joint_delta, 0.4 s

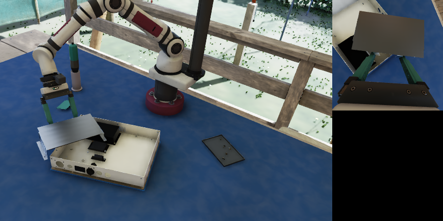R joints 30 47 84 19 70 39, 454 -117 103, 20 49 -85, 93 -37 1, 71. Camera 969 546 768, -71 -39 -58, -54 84 9

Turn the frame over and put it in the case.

R426487536459541405490
